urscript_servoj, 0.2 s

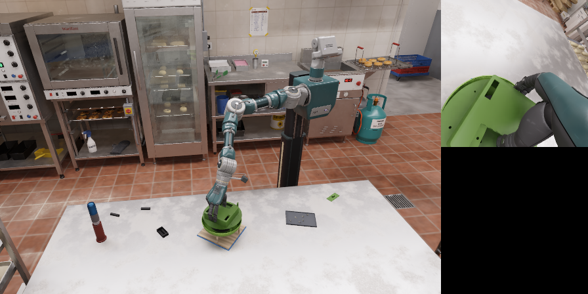R joints 68 90 -100 67 75 -33 48, 385 -726 126, -3 3 -100, 58 -81 -5, 76, tips 15 4 125, 24 94 126, 6 94 125, -10 43 56, -22 42 51. Torso joints 751. Base. Camera 1355 -1088 1069, -81 31 -50, 37 93 -2
servoj([1.1812, 1.5792, -1.7429, 1.1676, 1.3070, -0.5714, 0.8380])
rq_move(54)
set_thumb([0.015, 0.004, 0.125])
set_index([0.024, 0.094, 0.126])
set_middle([0.006, 0.094, 0.125])
set_ring([-0.010, 0.043, 0.056])
set_little([-0.022, 0.042, 0.051])
set_torso([0.751])
set_base([0.000, 0.000, 0.0000])

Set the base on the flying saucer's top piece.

servoj([1.1751, 1.5347, -1.7445, 1.0898, 1.3728, -0.5599, 0.7703])
rq_move(93)
set_thumb([0.015, 0.019, 0.125])
set_index([0.023, 0.087, 0.127])
set_middle([0.006, 0.087, 0.125])
set_ring([-0.010, 0.044, 0.056])
set_little([-0.021, 0.042, 0.051])
set_base([0.000, 0.000, -0.0002])
